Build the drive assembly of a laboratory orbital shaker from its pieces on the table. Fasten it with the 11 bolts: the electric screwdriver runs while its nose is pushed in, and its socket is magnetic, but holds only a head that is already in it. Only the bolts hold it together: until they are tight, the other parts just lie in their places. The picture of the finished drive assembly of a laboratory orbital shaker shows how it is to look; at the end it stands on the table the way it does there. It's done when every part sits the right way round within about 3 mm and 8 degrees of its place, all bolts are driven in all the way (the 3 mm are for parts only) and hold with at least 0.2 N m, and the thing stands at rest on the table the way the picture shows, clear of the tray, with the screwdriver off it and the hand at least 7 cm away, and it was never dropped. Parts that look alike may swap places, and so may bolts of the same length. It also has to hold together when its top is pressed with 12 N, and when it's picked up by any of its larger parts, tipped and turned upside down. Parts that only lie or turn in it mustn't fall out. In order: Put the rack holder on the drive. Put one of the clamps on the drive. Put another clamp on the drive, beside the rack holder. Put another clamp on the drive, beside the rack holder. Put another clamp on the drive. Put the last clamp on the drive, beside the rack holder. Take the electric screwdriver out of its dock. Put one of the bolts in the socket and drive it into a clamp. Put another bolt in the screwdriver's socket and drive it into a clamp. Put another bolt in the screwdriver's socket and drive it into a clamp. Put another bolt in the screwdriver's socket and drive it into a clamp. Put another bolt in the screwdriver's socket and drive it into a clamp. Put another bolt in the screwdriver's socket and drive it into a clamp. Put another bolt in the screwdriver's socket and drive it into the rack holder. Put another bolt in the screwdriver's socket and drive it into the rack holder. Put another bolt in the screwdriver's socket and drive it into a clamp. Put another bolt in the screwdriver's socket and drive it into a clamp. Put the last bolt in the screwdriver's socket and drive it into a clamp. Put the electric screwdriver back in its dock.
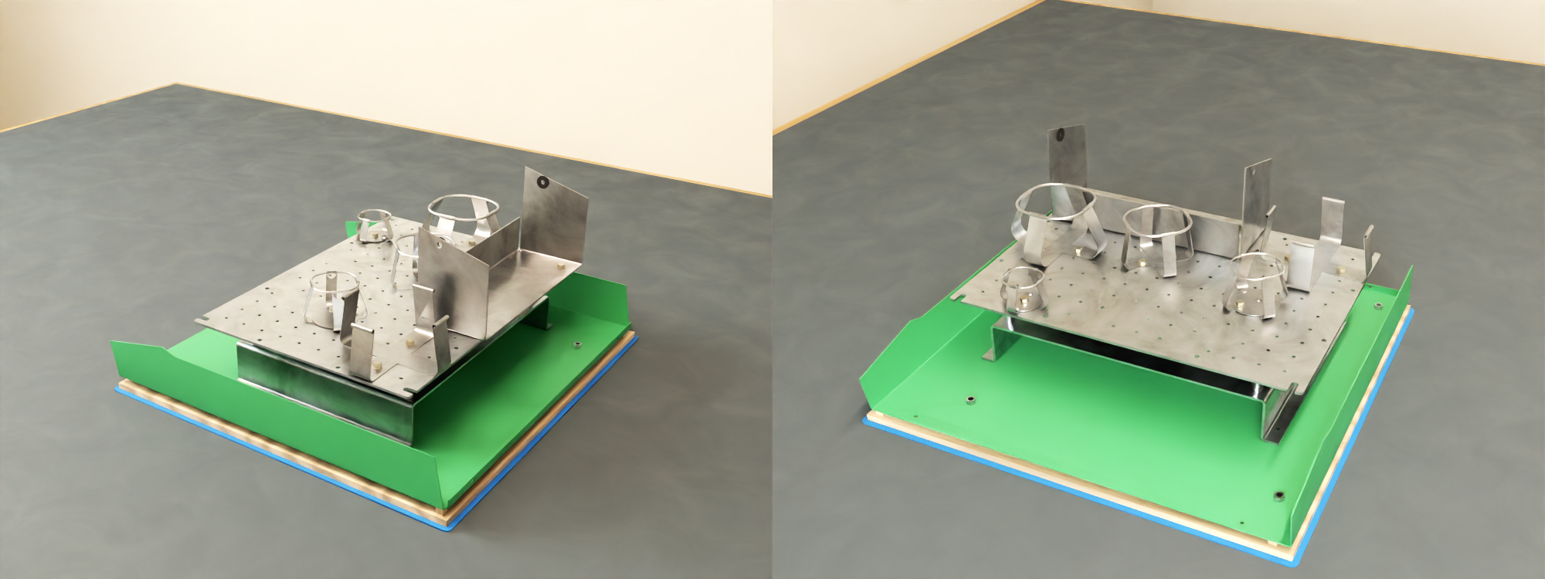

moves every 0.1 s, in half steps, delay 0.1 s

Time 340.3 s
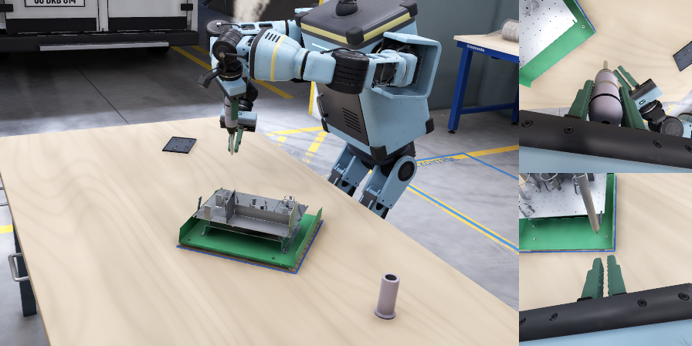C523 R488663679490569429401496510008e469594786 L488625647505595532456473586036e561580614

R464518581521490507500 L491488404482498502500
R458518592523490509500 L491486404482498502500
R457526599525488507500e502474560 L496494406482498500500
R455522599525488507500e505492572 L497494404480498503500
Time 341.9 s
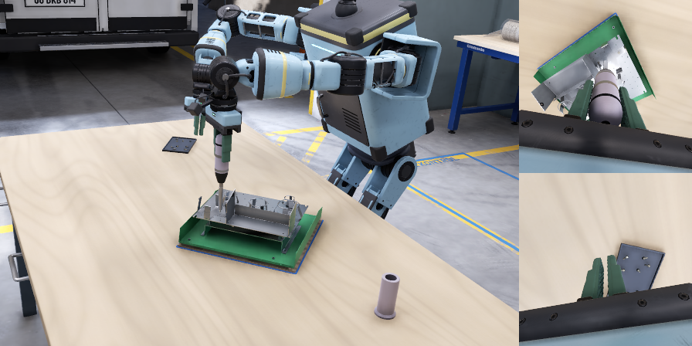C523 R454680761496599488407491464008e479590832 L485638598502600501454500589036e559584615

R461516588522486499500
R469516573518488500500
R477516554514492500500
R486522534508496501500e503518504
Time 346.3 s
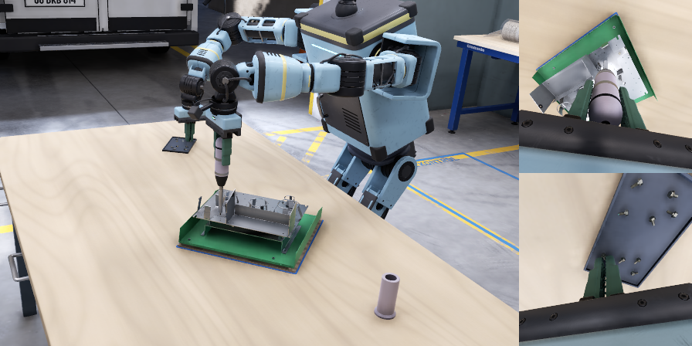C523 R445694781496600505414499450004e480596833 L485640598502600501454500589036e559585615

R502502498
R500502500
R500502500500500500495
hold
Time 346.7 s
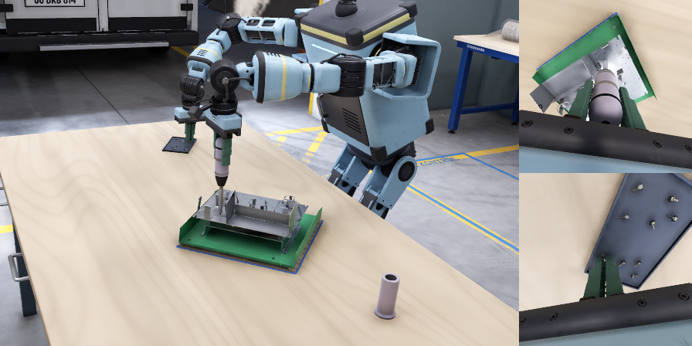C523 R445695781496600505414499450004e480596833 L485640598502600501454500589036e559585615

hold
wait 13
L500500500
L500500502
L500502502
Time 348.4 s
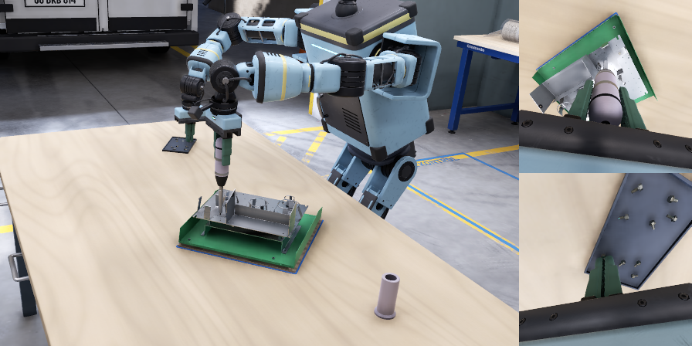C523 R445695780496600505414499450002e480596833 L485640598502600501454500589036e559585615

L500502502
hold
L500500500
hold
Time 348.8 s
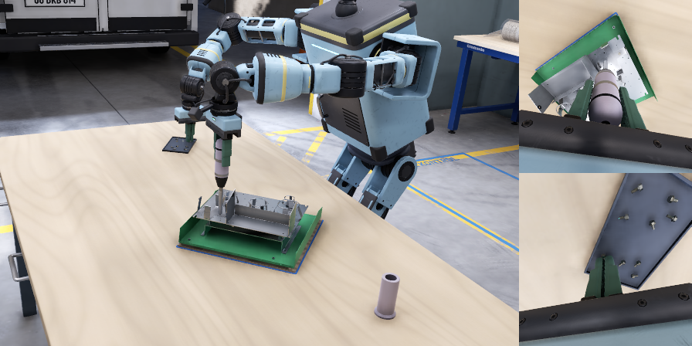C523 R445695780496600505414499450002e480596833 L485641598501600501454500589036e560585615

hold
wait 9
R500500502
R500494500 L502504500
R500486498 L502506500
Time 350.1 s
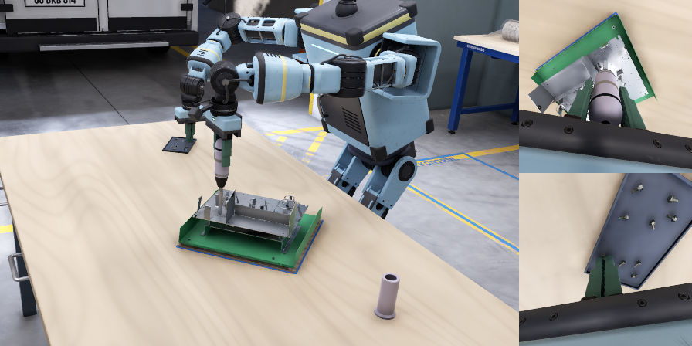C523 R445695781496600505414500450002e480596833 L485641598501600501454500589036e560585614

R503478492498502500500 L500512500
R508478483496504501500 L500514498
R514480466492506501500 L498514498
R519484447488508500500 L498514498
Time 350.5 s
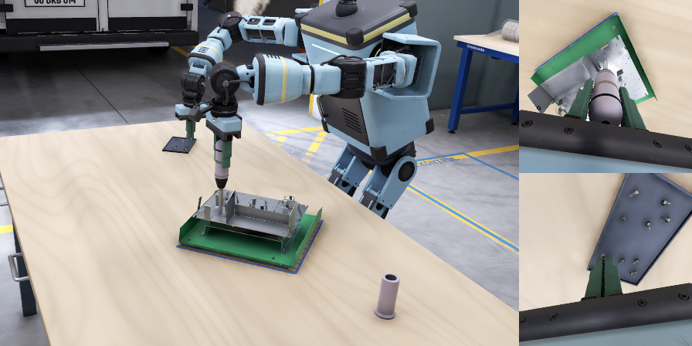C523 R447690778496600503413498451002e480595834 L485642598501600501454500589036e559586615

R527482426482510500500
R535480411478512501500e489496481
R538476404478514501500
R539474402476516499500
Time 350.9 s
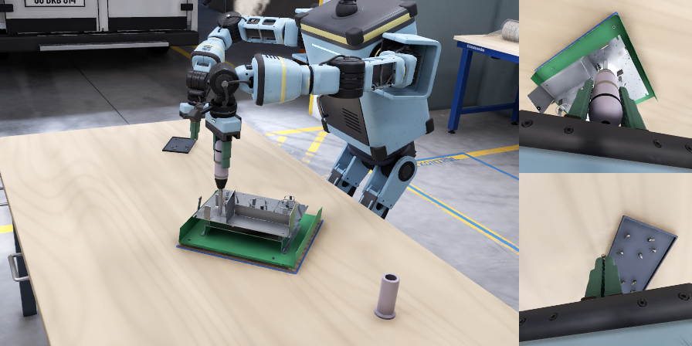C523 R453686762495599490409491459002e478595830 L485642598502600501454500589036e559586615

R541474400475516497500
R541476402475514497500 L500512500
R538476402475514497500e487504465
R538478402475516497500
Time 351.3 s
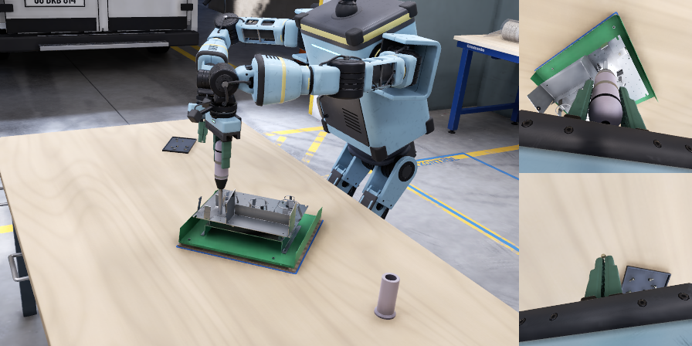C523 R462681740494596473405486472002e475596823 L485642598502600500454500589036e559586615

R537478400475516497500
R539482402475514495500
R539480400475514495500e487518451
R540480404475514495500
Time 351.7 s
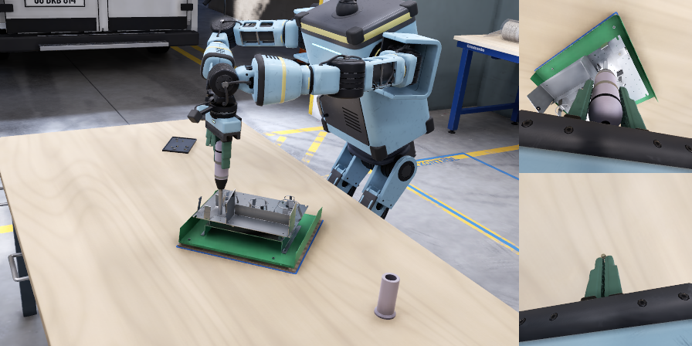C523 R470676719493590457402485486002e472600813 L485642598502600500454500589036e559586615

R539480398475512495500
R539482398475512493500e496536440
R539478400475514493500
R541474402475514491500
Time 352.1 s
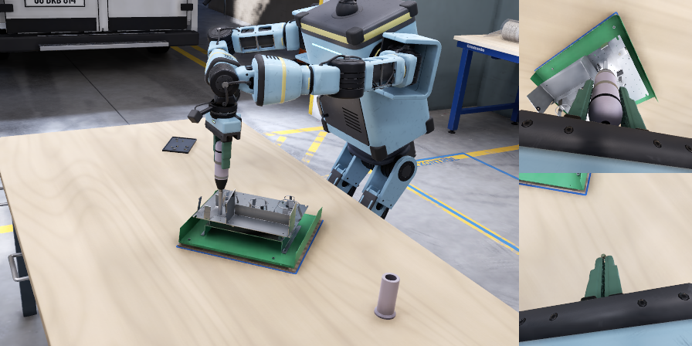C523 R479672697491581442401488498002e471607800 L485642598502600501454500589036e559586615

R538474406475512491500e507540443
R533474411477510493500
R528478424481508494500
R524486440485506496500
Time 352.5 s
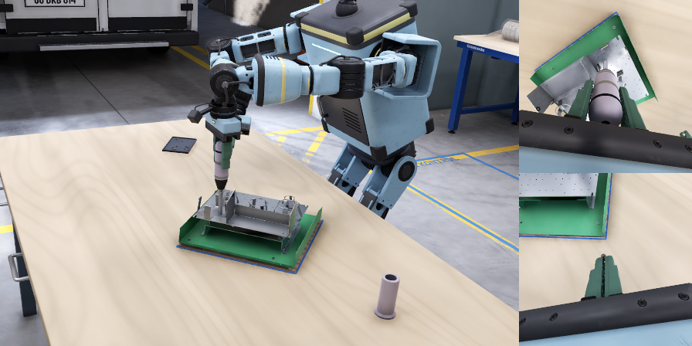C523 R487666677490570429400495508002e473616788 L485642598502600501454500589036e559586615

R515492462490504497500
R509494477494504497500
R503498490
hold
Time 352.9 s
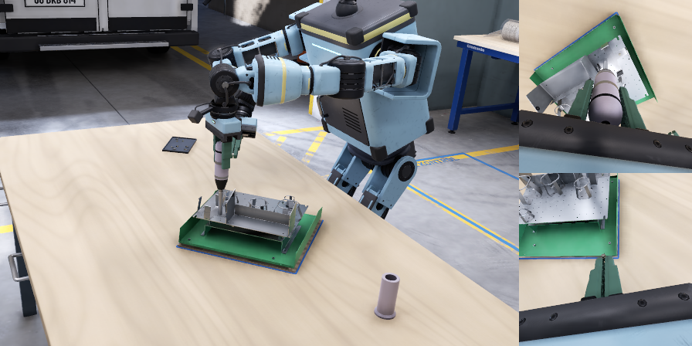C523 R490664669490565425401498512002e475620784 L485642598502600501454500589036e559586615

hold
hold
hold
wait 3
L500504498
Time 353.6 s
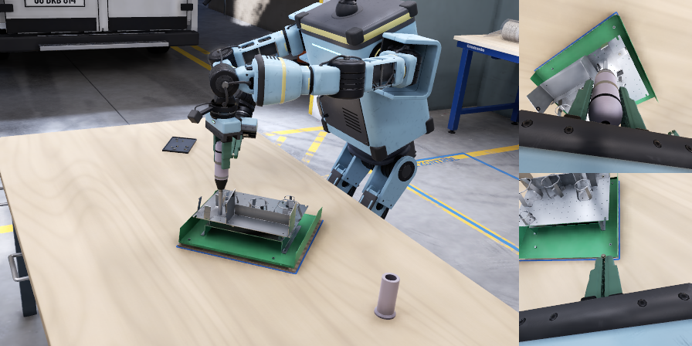C523 R490665669490565425401498512002e475620784 L485642598502600501454500589036e559586615

L498496500
L498486500
L500472500
L502452502e500472502
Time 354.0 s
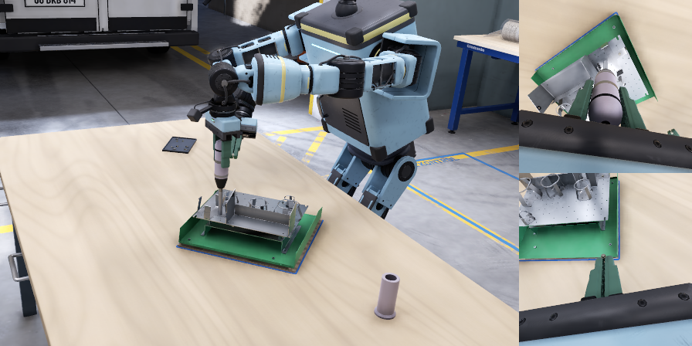C523 R490665669490565425401498512002e475620784 L485640598502600501454500589036e559585615

L503440510502500500500
L503444524504500499500
L502458542508500499500
L502470564514502498500
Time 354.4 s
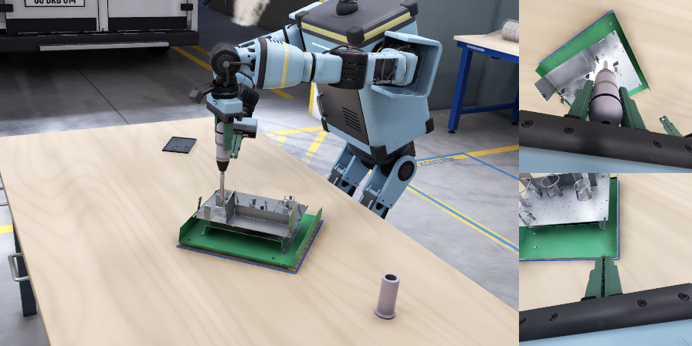C523 R490665669490565425401498512002e475619784 L485629603502600504454497589036e560579615

L506482588518502498500e509492493
Re496498499 L506486604520502497500
L505484610522502497500
L499474613524502499500
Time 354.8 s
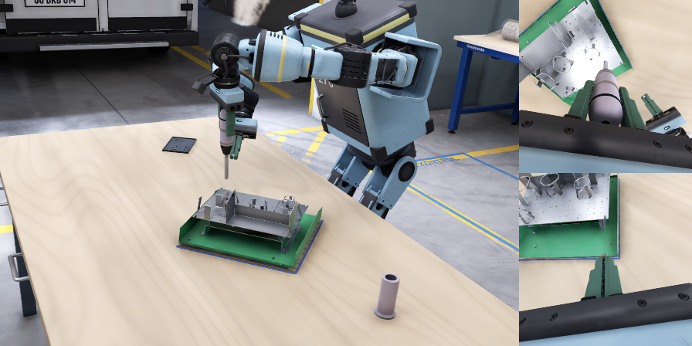C523 R490664669489565425401498512002e475619784 L486624624503598518455486588036e561578614

L501486615524502497500
L500484605522502497500
L501488587518502498500
L501494568514500498500
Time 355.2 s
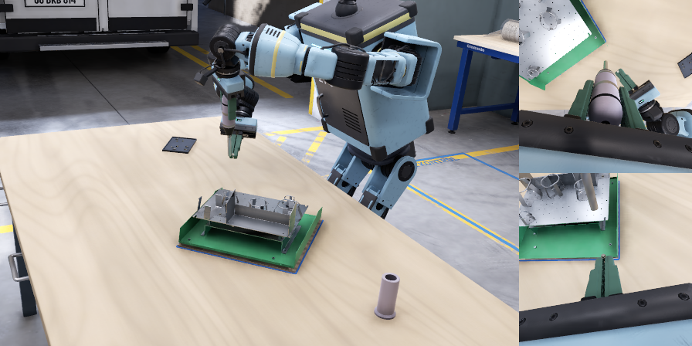C523 R490665669490565425401498512002e475619784 L487622646506594532456473586036e559580616

L502500548510500499500e496502503
L504508530506500499500
L504514516
L503512506
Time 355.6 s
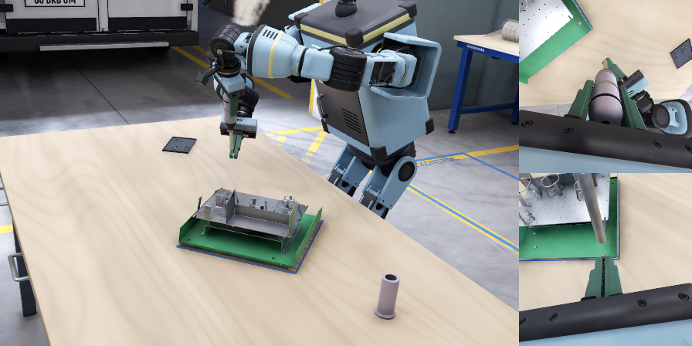C523 R490665669490565425401498512002e474619784 L487624653506593537456470584036e558581616

hold
hold
hold
hold
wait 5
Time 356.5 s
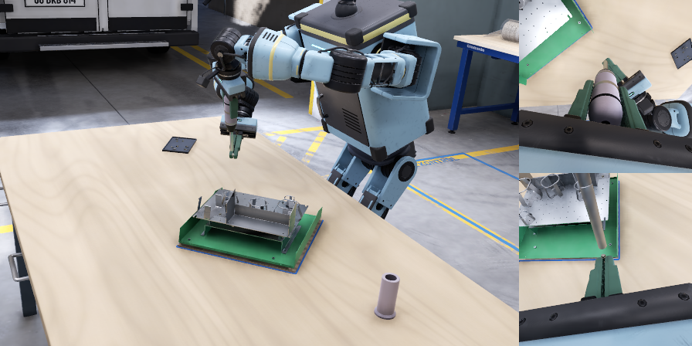C523 R490665669490565425401498512002e474619784 L487625653506593537456470584036e559582616

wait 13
L500500500
L502502502
L504506503
L504508503
L503508504
